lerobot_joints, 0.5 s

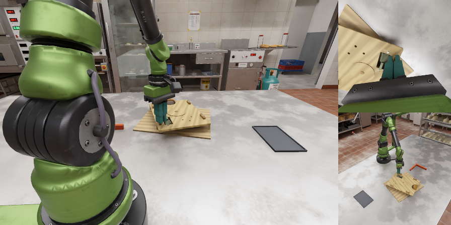R joints 17 17 -2 125 -11 45 -74, 314 -107 62, 0 0 -100, -68 73 0, 6. Camera -174 -122 314, 90 -2 -43, -3 -100 -1
{"j1.pos": 16.9, "j2.pos": 16.8, "j3.pos": -1.9, "j4.pos": 124.6, "j5.pos": -11.3, "j6.pos": 44.8, "j7.pos": -73.7, "grip.pos": 7}

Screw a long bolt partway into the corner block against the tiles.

{"j1.pos": 10.7, "j2.pos": 16.7, "j3.pos": -8.4, "j4.pos": 125.3, "j5.pos": -7.7, "j6.pos": 44.4, "j7.pos": -41.2, "grip.pos": 8}
